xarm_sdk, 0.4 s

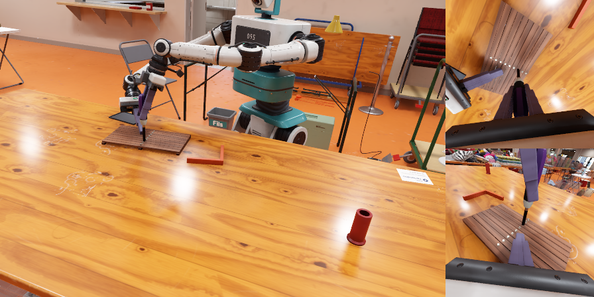R 611 -109 32, 23 82 -53, 96 -27 1, 0. L 641 -45 128, 33 -9 -94, 26 97 0, 27. Base. Camera 1171 1006 570, -60 -67 -44, -76 64 7
right.set_servo_cartesian([610.6, -109.3, 31.9, 179.4, -58.2, 75.1])
right.set_gripper_position(0)
left.set_servo_cartesian([641.4, -44.8, 128.1, 179.9, 20.2, 165.1])
left.set_gripper_position(180)
base.move(0.0, 0.0, 0.0)

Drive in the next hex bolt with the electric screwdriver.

right.set_servo_cartesian([610.0, -109.5, 29.1, 179.8, -57.9, 74.8])
right.set_gripper_position(2)
left.set_servo_cartesian([641.5, -44.8, 123.0, 180.1, 20.0, 165.1])
left.set_gripper_position(0)
